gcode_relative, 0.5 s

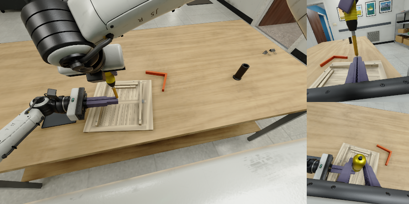R 485 65 255, 63 0 -78, -1 -100 -1, 32. L 480 78 108, 0 -99 -14, -100 0 0, 2. Base. Head -12 55. Camera 141 -15 541, 56 -12 -82, -21 -98 0

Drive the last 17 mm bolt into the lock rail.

T1 G91 G1 X-0.4 Y1.3 Z-0.9 A0.0 B0.0 C0.0 S0.0
T2 G91 G1 X0.0 Y0.0 Z0.0 A0.0 B0.0 C0.0 S0.0
